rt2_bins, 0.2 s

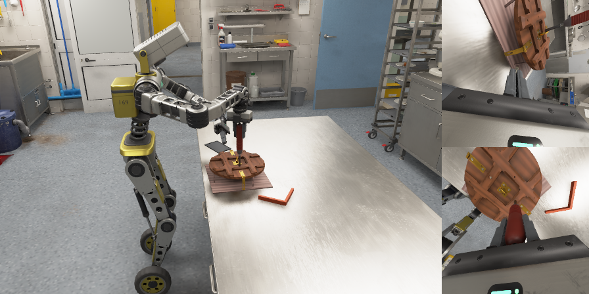R 469 -220 256, 0 0 -100, 87 -50 0, 31. L 429 77 93, 4 -85 -52, -55 -45 70, 2. Base. Camera 214 -1779 926, 10 90 -42, 99 -11 -1

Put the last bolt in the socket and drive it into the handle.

0 128 128 128 128 128 128 255 129 121 133 107 74 104 254 128 128 128
